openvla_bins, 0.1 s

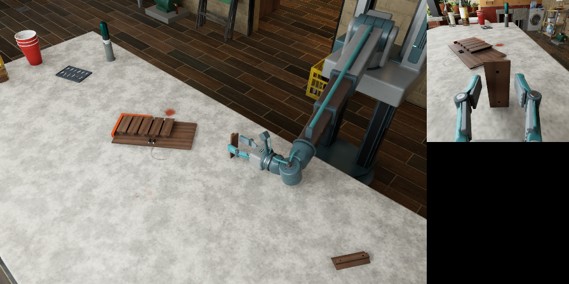R 84 7 1267, -72 -38 58, 69 -49 53, 52. Base. Camera 936, 0 -73 -68

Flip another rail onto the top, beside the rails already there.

128 128 128 128 128 128 66 128 128 128
